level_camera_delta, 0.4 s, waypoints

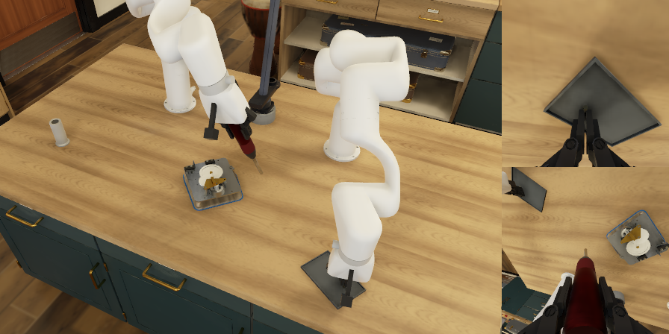R -30 675 879, 33 94 10, -87 26 41, 36. L 243 949 621, 4 98 19, -97 0 23, 2. Camera 1739, 0 68 74, 100 0 0

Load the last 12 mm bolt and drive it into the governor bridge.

R500499500500500500484 L500493500500500500498
